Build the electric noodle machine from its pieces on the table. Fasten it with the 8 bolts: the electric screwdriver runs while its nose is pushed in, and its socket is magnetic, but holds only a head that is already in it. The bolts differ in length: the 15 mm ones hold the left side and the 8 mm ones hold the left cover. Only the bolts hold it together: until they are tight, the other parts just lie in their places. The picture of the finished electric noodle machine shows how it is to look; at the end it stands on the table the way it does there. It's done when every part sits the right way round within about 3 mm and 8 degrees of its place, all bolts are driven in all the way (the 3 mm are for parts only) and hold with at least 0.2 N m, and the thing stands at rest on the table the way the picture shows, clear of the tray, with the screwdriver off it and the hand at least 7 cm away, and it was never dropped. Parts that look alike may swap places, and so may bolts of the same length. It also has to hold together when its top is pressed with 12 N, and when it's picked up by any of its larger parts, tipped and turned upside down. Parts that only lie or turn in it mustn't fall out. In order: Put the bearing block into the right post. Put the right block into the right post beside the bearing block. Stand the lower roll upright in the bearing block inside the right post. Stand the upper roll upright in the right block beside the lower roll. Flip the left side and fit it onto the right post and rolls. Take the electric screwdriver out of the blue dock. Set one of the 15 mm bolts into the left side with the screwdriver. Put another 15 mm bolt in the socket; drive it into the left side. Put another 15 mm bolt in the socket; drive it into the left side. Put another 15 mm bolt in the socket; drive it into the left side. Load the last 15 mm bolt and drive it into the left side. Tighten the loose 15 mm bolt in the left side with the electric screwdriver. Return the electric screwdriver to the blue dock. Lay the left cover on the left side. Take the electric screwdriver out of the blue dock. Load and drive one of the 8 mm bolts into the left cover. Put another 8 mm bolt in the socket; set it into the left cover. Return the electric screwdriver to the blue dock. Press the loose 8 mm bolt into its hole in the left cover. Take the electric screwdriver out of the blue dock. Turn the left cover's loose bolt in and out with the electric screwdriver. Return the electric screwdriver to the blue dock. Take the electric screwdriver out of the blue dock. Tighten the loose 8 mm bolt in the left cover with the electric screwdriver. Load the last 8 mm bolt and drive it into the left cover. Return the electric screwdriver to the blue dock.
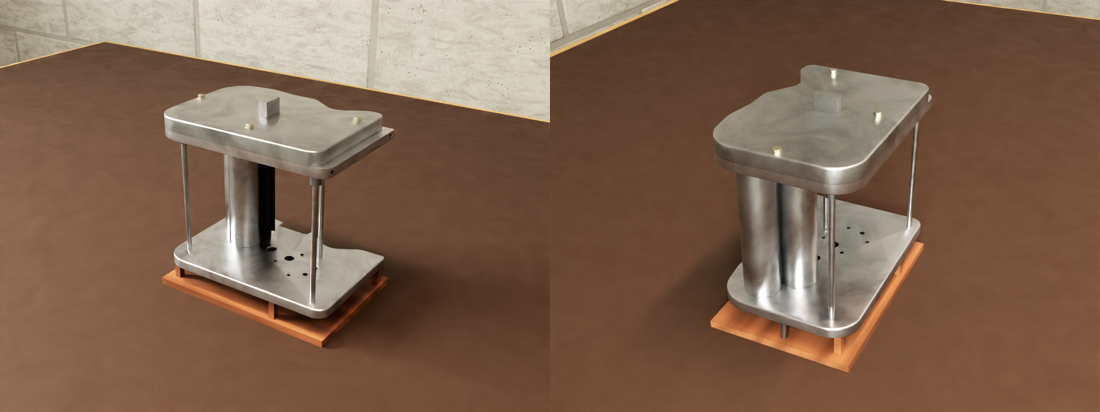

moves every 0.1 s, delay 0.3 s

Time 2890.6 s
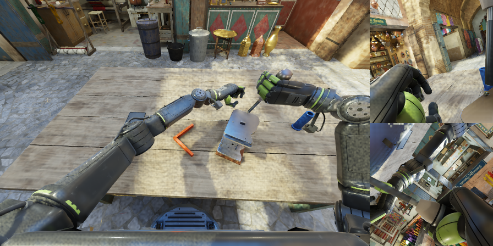C550 R564565348475504597403506474000t515542623i520549624m504544622r488547622l472555609e609605253 L564604371575566504444566451007t518469606i518437608m506457574r491460566l479461560e460585306 E500550

hold
hold
Rl501500500
hold
hold
hold
Rl499500500
hold
hold
hold
Rl501499500
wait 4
Rl499500500
hold
hold
Rl500499500
Rl501499500
hold
hold
Rt506524489
hold
hold
hold
Rl499500500
hold
hold
Rl501499500
hold
hold
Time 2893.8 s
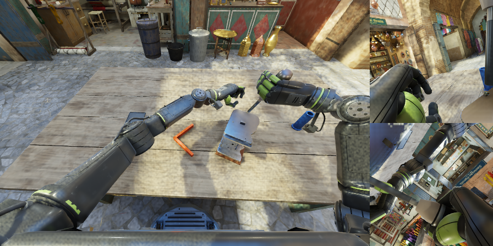C550 R564565348475504597403506474000t515542623i520549624m504544622r488547622l472554609e609605253 L564604371575566504444566451007t518469606i518437608m506457574r491460566l479461560e460585306 E500550

hold
hold
hold
hold
Rl499500500
hold
hold
Rl501499500
hold
hold
Rt505524489
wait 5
Rl500499500
hold
hold
hold
R499499498501500500500
R500501497503500500500
R501503496503499501500
R500503497502499501500
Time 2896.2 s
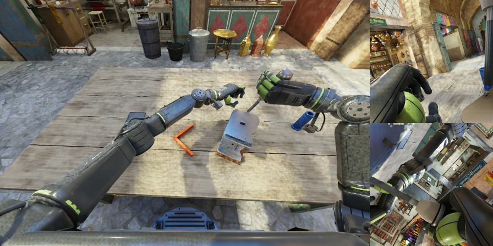C550 R564565348475504597403506474000t515542623i520549624m504544622r488547622l472552610e609605253 L564604371575566504444566451007t518469606i518437608m506457574r491460566l479461560e460585306 E500550

R499502499
hold
hold
R499498499
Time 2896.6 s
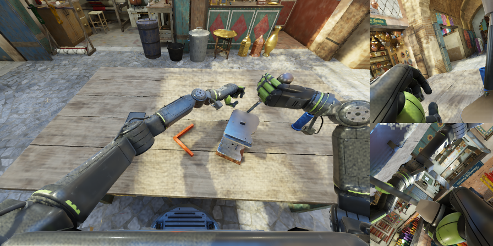C550 R564567348474500596404505474000t515542623i520549624m504544622r488547622l472552610e606608251 L564604371575566504444566451007t518469606i518437608m506457574r491460566l479461560e460585306 E500550

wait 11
Rl500499500
hold
hold
Rl501499500
hold
hold
Rl500499499
hold
hold
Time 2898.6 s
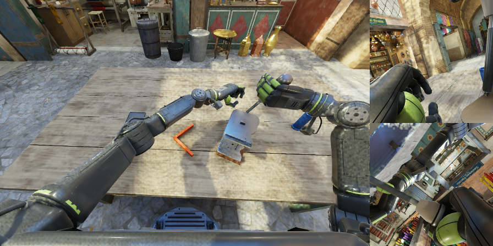C550 R564567348474500597404505474000t515542623i520549624m504544622r488547622l472552610e606608251 L564604371575566504444566451007t518469606i518437608m506457574r491460566l479461560e460585306 E500550

hold
Rl501500500
hold
hold
hold
hold
Rl500501500
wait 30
R499498499
R499498500499500500500
hold
hold
hold
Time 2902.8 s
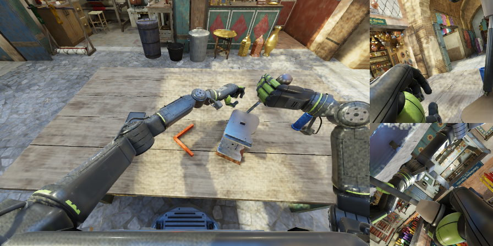C550 R564567348474500597404505474000t515542623i520549624m504544622r488547622l472553609e606608251 L564604371575566504444566451007t518469606i518437608m506457574r491460566l479461560e460585306 E500550

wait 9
Rt505524490
hold
hold
Rt505524489i498478487m501497498
Rt505525489
hold
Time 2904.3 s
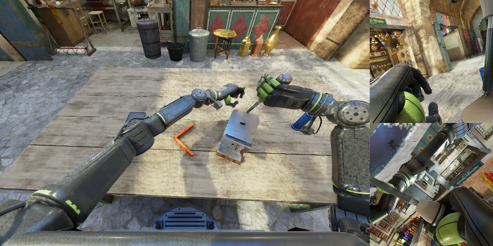C550 R564567348474500597404505474000t515541623i520549623m504544622r488547622l472553609e606608251 L564604371575566504444566451007t518469606i518437608m506457574r491460566l479461560e460585306 E500550

hold
hold
hold
Rt504525489
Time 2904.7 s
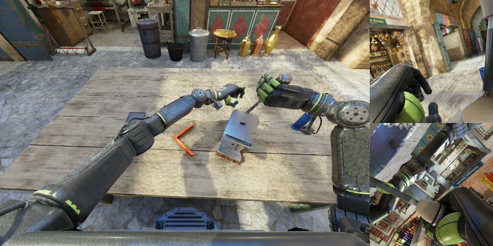C550 R564567348474500597404505474000t516541623i521549623m506544622r488547622l473553609e606608251 L564604371575566504444566451007t518469606i518437608m506457574r491460566l479461560e460585306 E500550

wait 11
Rl501500500
hold
hold
hold
hold
Rl499500500
hold
hold
Rl501500500
hold
hold
hold
Rl499500500
hold
hold
Rl501499500
hold
hold
Rt503525488
Rl499500500
hold
hold
Rl501499500
Rt504524489
hold
hold
Rl500499500
hold
R500497499
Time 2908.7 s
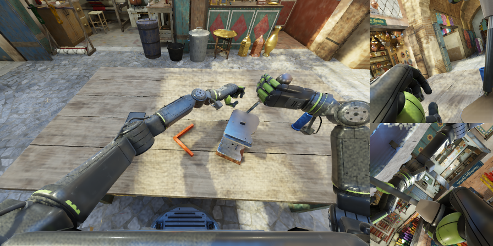C550 R564567348474500597404505474000t516542623i521549623m506544622r488547622l473553610e606608251 L564604371575566504444566451007t518469606i518437608m506457574r491460566l479461560e460585306 E500550

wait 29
Rl500499499
hold
hold
Rl499501500
hold
hold
Rl501500500
hold
hold
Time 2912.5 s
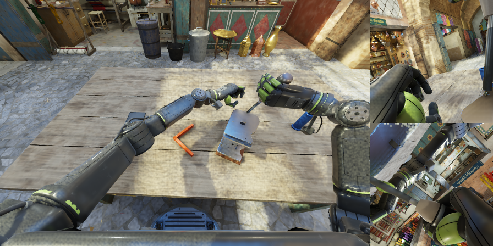C550 R565567348474500597404505474000t516542623i521549623m506544622r488547622l472553609e606608251 L564604371575566504444566451007t518469606i518437608m506457574r491460566l479461560e460585306 E500550

hold
hold
hold
hold
Rl499500500
hold
hold
Rl501500500
hold
hold
hold
Rl499500500
hold
hold
hold
Rl501499500
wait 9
Rl499500500
hold
hold
Rl501499500
hold
hold
Rt504525489
hold
hold
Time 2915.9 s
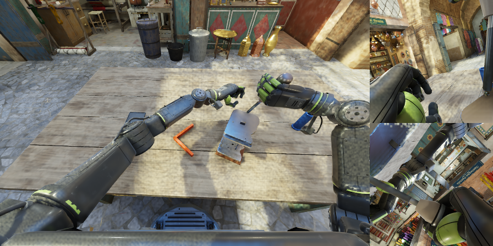C550 R565567348474500597404505474000t516542623i521549623m506544622r488547622l473553609e606608251 L564604371575566504444566451007t518469606i518437608m506457574r491460566l479461560e460585306 E500550

Rl499500500
hold
hold
Rl501499500
hold
hold
hold
Rl500499500
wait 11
Ri498479488
hold
hold
hold
hold
hold
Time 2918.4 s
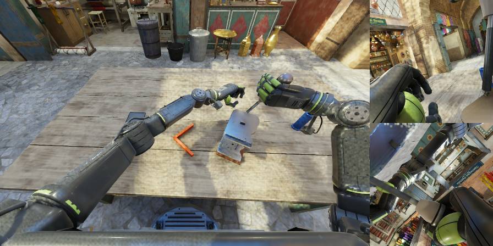C550 R565567348474500597404505474000t516541623i520549624m506544622r488547622l473552610e606608251 L564604371575566504444566451007t518469606i518437608m506457574r491460566l479461560e460585306 E500550

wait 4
R499499499
R499500499
R499501499
hold
R498500499l500499500
Rt503525488
hold
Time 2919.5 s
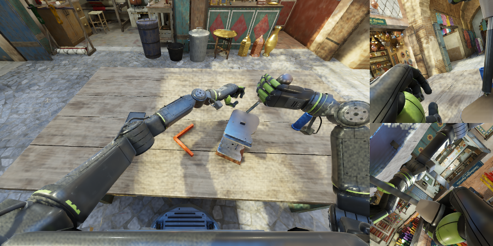C550 R565567348474500597404505474000t516541623i520549624m506544622r488547622l473552610e606608251 L564604371575566504444566451007t518469606i518437608m506457574r491460566l479461560e460585306 E500550

Rl500499499
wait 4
Rl501500500
hold
hold
Rt503525489l500501500
hold
hold
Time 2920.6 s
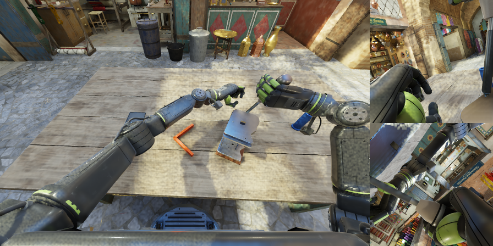C550 R564568348474501597404505474000t515542623i520549624m506544622r488547622l472551609e606608252 L564604371575566504444566451007t518469606i518437608m506457574r491460566l479461560e460585306 E500550

hold
Rl501500500
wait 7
Rl499501500
hold
hold
Rl501500500
hold
hold
hold
hold
hold
hold
Rl499500500
hold
hold
Rl501500500
hold
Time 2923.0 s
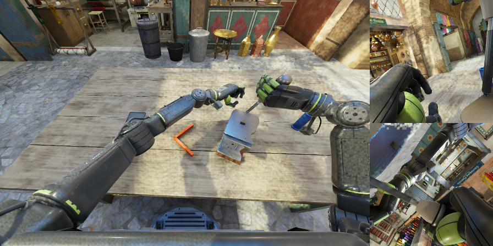C550 R564568348474501597404505474000t515541623i520549624m506544622r488547622l472553609e606608252 L564604371575566504444566451007t518469606i518437608m506457574r491460566l479461560e460585306 E500550

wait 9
Rl499500500
hold
hold
Rl501500500
hold
hold
hold
hold
hold
Rt502525488
hold
hold
hold
hold
hold
Rt502525489
R498498500
R497498500
hold
Rl499500500
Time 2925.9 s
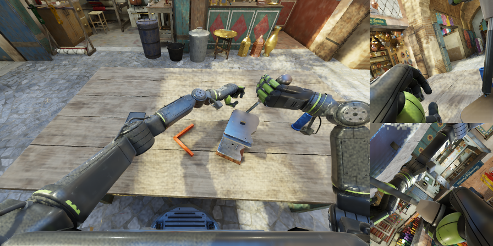C550 R564568348474501597404505474000t515542623i520549624m506544622r488547622l472553609e606608251 L564604371575566504444566451007t518469606i518437608m506457574r491460566l479461560e460585306 E500550

hold
hold
Rl501500500
hold
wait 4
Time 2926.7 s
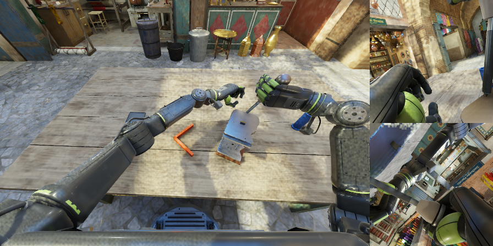C550 R564568348474500597404505474000t515541623i520549624m506544622r488547622l472554609e606608252 L564604371575566504444566451007t518469606i518437608m506457574r491460566l479461560e460585306 E500550

hold
Rl499500500
hold
hold
Rl501499500
hold
hold
hold
hold
Rl499500500
hold
hold
Rl501499500
hold
hold
hold
Rl500499500
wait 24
Rl501499500
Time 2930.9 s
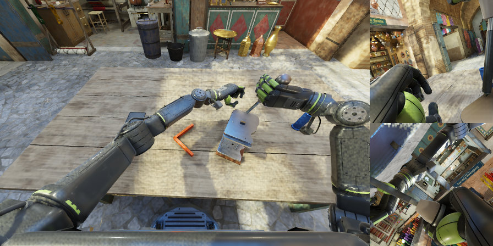C550 R564568348474500597404505474000t515541623i520549624m506544622r488547622l472553610e606608252 L564604371575566504444566451007t518469606i518437608m506457574r491460566l479461560e460585306 E500550

hold
hold
Rl500498499
hold
Rl500499500
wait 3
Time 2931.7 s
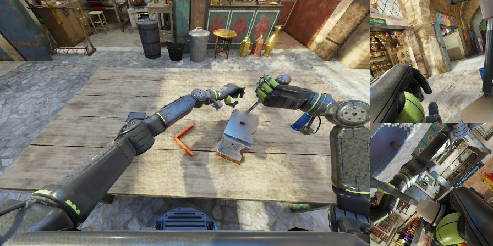C550 R564568348474500597404506474000t515541623i520549624m506544622r488547622l472552610e606608252 L564604371575566504444566451007t518469606i518437608m506457574r491460566l479461560e460585306 E500550

Rl500498499
hold
hold
Rl501500500
Rt501526488
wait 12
Rl499500500
hold
hold
Rl501499500
hold
hold
hold
hold
hold
hold
hold
hold
hold
hold
Rt501525488
hold
hold
hold
hold
hold
hold
R499499499500503501500
R501499500499509503500
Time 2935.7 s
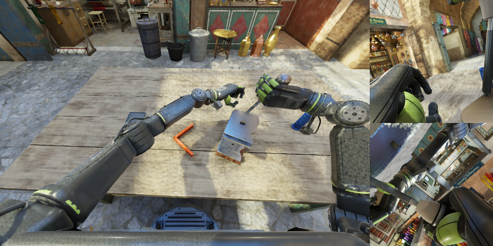C550 R564568348474500597404506474000t515542623i520549624m506544622r488547622l472552610e606608252 L564604371575566504444566451007t518469606i518437608m506457574r491460566l479461560e460585306 E500550

R502499500498513504500
R501499499499509503500
hold
hold
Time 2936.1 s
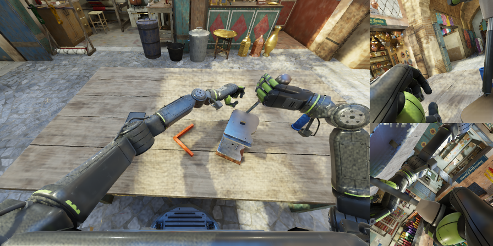C550 R565568349482501598402503482000t515542623i520549624m506544622r488547622l472552610e606608250 L564604371575566504444566451007t518469606i518437608m506457574r491460566l479461560e460585306 E500550

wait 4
Rl501499499
hold
hold
R499498499500501501500l500501500
R500499500499507502500e501501493
R502498499498512504500
R502498498499510504500
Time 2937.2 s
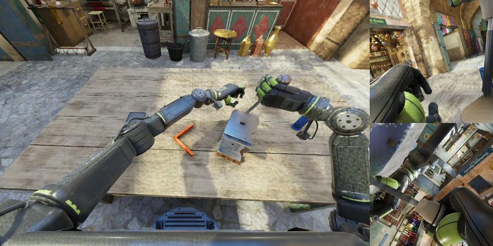C550 R566568349487501599401501487000t515542623i520549624m506544622r488547622l473551609e606609248 L564604371575566504444566451007t518469606i518437608m506457574r491460566l479461560e460585306 E500550

hold
R499498499
hold
hold
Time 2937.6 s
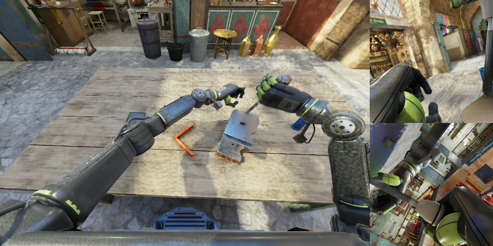C550 R567568349499502600400497499000t515542623i520549624m506544622r488547622l472553609e605610245 L564604371575566504444566451007t518469606i518437608m506457574r491460566l479461560e460585306 E500550

Rl499500500
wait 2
Rl501500500
hold
R499498499499501500500t501525489
R500499499499507502500
R501499499498513504500l499500500
R501499498499510504500
